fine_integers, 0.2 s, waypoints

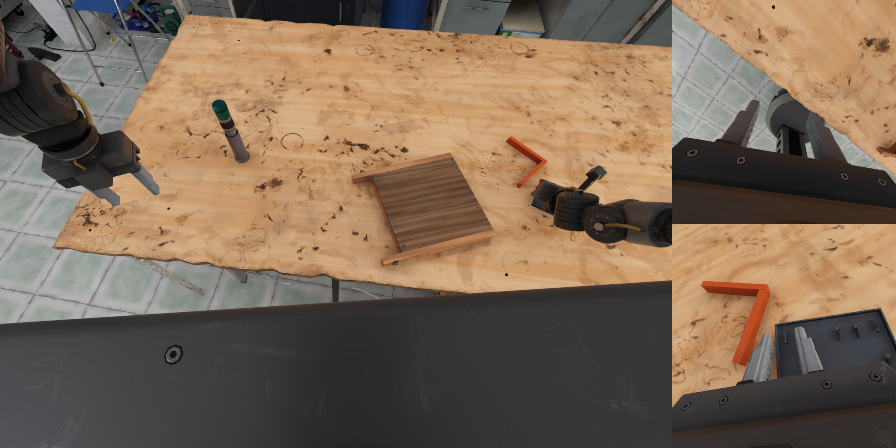R 519 -632 36, 67 -41 -62, -52 -85 0, 28. L 419 350 269, 0 0 -100, 26 -96 0, 60. Base. Camera 112 -4 721, 44 -3 -90, -6 -100 0
51894,-63213,3633,25295,-7104,12278,2802,41893,35015,26855,-31093,-4189,34,5990,0,0,0

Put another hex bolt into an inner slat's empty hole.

51950,-63276,3564,25325,-7053,12290,1003,41890,35013,26857,-31094,-4189,35,5990,2,-6,-2
